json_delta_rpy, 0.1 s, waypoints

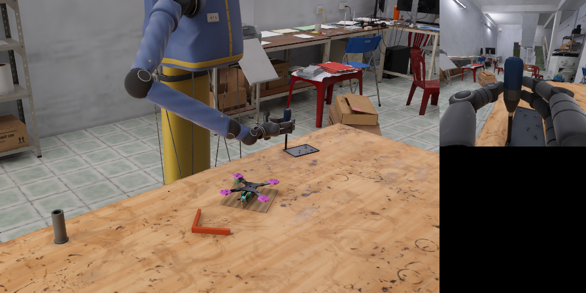R 612 -11 151, -3 100 1, 100 3 0, 28, tips 0 -26 176, 15 24 177, -15 24 178. Base. Camera 1926 -1694 893, -67 64 -38, 69 72 0

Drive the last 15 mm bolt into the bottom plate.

{"arm": {"position": {"x": -0.2, "y": 0.0, "z": 0.2}, "grip": 0.09, "thumb": {"thumb_x": 0.0, "thumb_y": 23.5, "thumb_z": -9.7}, "index": {"index_x": 0.0, "index_y": -19.6, "index_z": -7.6}, "middle": {"middle_x": 0.0, "middle_y": -18.6, "middle_z": -6.7}}}
